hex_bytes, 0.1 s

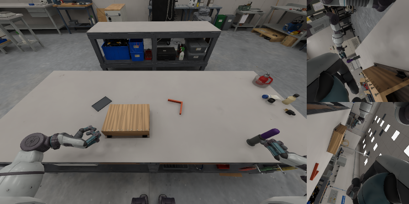R 581 515 201, -17 9 98, -97 -21 -15, 0, tips 47 80 126, 30 52 79, 8 50 81. L -335 578 267, 55 24 80, -82 -3 57, 1, tips 24 -43 133, 27 -73 135, 9 -54 93. Base. Head 0 50. Camera 714, 0 77 64, 100 0 0

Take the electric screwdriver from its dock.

8646FE7C88507B0795FFF8008008008008008008008008007E68047FA800800800FD7800800800800800800800800800800800800800800
